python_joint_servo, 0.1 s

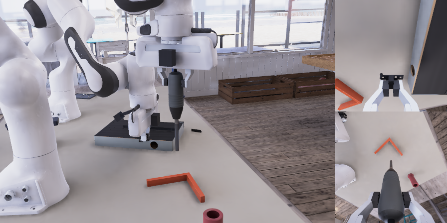R joints 6 -30 -21 148 -12 61 -58, 431 -469 323, 0 0 -100, 78 -63 0, 38. L joints 89 43 -32 104 32 42 13, 381 -201 78, 0 -1 -100, 46 89 -1, 7. Camera 260 -1189 486, 19 93 -31, 98 -21 -4
right.servo_j([0.096, -0.518, -0.362, 2.579, -0.201, 1.063, -1.014])
right.gripper.move(0.038)
left.servo_j([1.561, 0.745, -0.552, 1.809, 0.566, 0.739, 0.219])
left.gripper.move(0.007)

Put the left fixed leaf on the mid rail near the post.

right.servo_j([0.095, -0.520, -0.359, 2.578, -0.203, 1.066, -1.012])
right.gripper.move(0.000)
left.servo_j([1.569, 0.613, -0.528, 1.987, 0.493, 0.668, -0.028])
left.gripper.move(0.000)
